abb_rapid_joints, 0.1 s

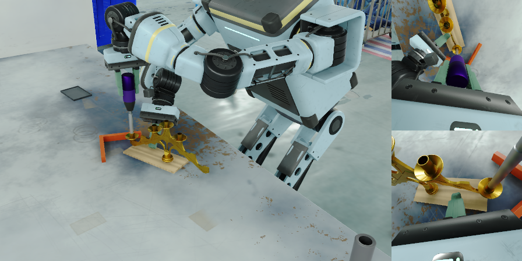R joints 80 27 -73 116 27 -66 42, 503 12 784, 53 47 -70, 66 -75 -1, 0. L joints 114 -2 -64 69 73 -113 -33, 548 -37 955, 0 1 -100, 99 -17 0, 36. Torso joints 353. Base. Camera 1000 1012 1442, -48 -73 -48, -84 54 1
T_ROB_R: MoveAbsJ [79.5,27.4,-72.5,115.9,27.0,-65.8,41.6], vmax, fine, tool0;
T_ROB_R: g_MoveTo 0.0;
T_ROB_L: MoveAbsJ [114.1,-2.1,-64.0,69.1,72.5,-112.5,-33.3], vmax, fine, tool0;
T_ROB_L: g_MoveTo 35.8;
Set_torso [352.8];
Set_base [0.0,0.0,0.0];

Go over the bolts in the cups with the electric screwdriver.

T_ROB_R: g_MoveTo 0.2;
T_ROB_L: MoveAbsJ [114.1,-2.1,-64.0,68.9,72.6,-112.6,-33.3], vmax, fine, tool0;
T_ROB_L: g_MoveTo 0.3;
Set_base [-0.2,0.0,0.0];
